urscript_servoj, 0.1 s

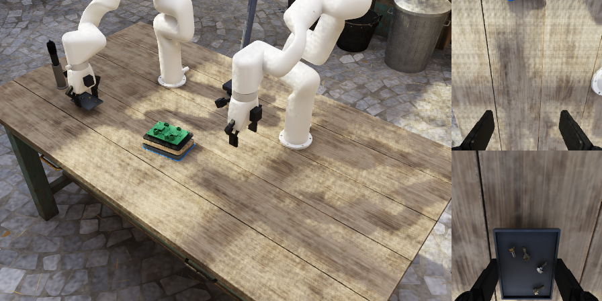R joints 9 5 -24 144 3 32 -109, 441 -438 819, 0 0 -100, -100 -2 0, 78. L joints 14 -30 -10 147 -6 62 -82, 376 315 971, 0 0 -100, -100 0 0, 89. Camera 1283 988 1878, -59 -48 -65, -63 77 0
servoj([0.1500, 0.0827, -0.4202, 2.5119, 0.0574, 0.5555, -1.9068]) # right
rq_move(32) # right
servoj([0.2456, -0.5248, -0.1786, 2.5717, -0.1003, 1.0887, -1.4379]) # left
rq_move(0) # left

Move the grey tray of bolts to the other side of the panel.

servoj([0.1884, -0.0386, -0.3971, 2.4948, -0.0290, 0.6836, -1.7404]) # right
rq_move(60) # right
servoj([0.1779, -0.6124, -0.2593, 2.6203, -0.1649, 1.1243, -1.5368]) # left
